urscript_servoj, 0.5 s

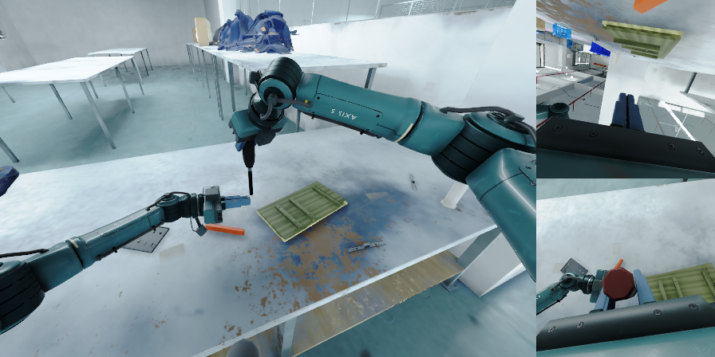R joints 98 22 -81 89 -109 71 41, 590 -2 1068, 57 31 -76, 48 -88 0, 30. L joints 60 30 -76 66 -20 45 79, 577 10 891, 17 -98 -10, 99 17 0, 2. Torso joints 344. Base. Camera 117 -9 1289, 82 -8 -57, -10 -99 0
servoj([1.7017, 0.3918, -1.4096, 1.5485, -1.8971, 1.2367, 0.7122]) # right
rq_move(186) # right
servoj([1.0391, 0.5229, -1.3212, 1.1551, -0.3512, 0.7797, 1.3805]) # left
rq_move(251) # left
set_torso([0.344])
set_base([0.000, 0.000, 0.0000])

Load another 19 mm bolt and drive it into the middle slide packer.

servoj([1.6983, 0.3736, -1.4136, 1.5392, -1.9061, 1.2345, 0.7221]) # right
rq_move(255) # right
servoj([1.0386, 0.5234, -1.3208, 1.1560, -0.3511, 0.7793, 1.3797]) # left
rq_move(255) # left
set_base([0.000, 0.000, -0.0001])
